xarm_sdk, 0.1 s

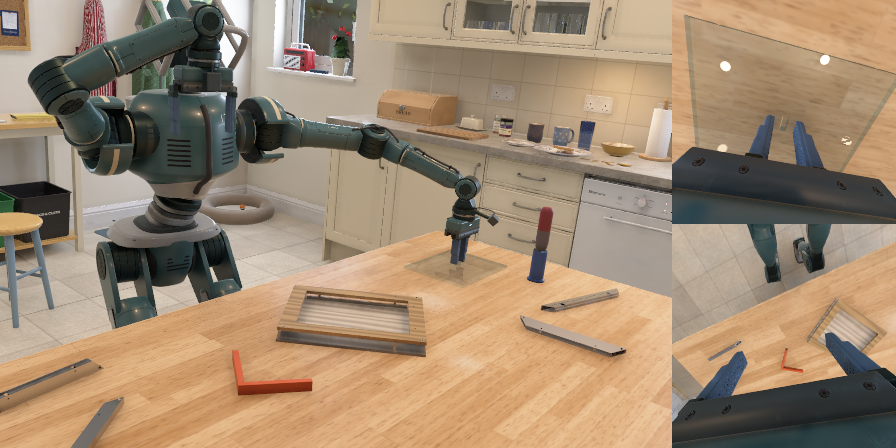R 336 -109 416, 0 0 -100, 0 100 0, 110. L 401 667 30, -1 -1 -100, 19 -98 0, 28. Base. Camera 1543 -730 614, -74 61 -28, 62 78 7
right.set_servo_cartesian([335.7, -108.6, 415.6, 180.0, 0.0, 180.0])
right.set_gripper_position(850)
left.set_servo_cartesian([401.0, 666.6, 29.6, 179.7, 0.4, 10.7])
left.set_gripper_position(215)
base.move(0.0, 0.0, 0.0)

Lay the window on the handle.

right.set_servo_cartesian([335.4, -108.9, 415.9, 180.0, 0.0, 180.0])
left.set_servo_cartesian([401.1, 666.4, 22.7, 179.7, 0.2, 10.5])
